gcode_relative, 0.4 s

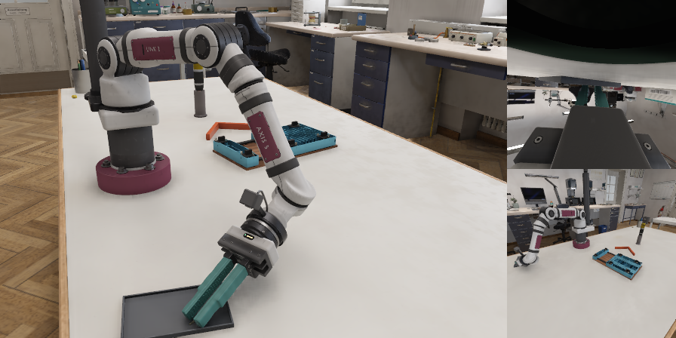R 6 -529 776, -81 -43 -40, 47 -88 0, 12. Camera -106 -1009 1186, 35 86 -38, 93 -38 0

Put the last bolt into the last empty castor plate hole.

G91 G1 X0.0 Y0.4 Z1.9 A0.4 B0.1 C-0.1 S11.2
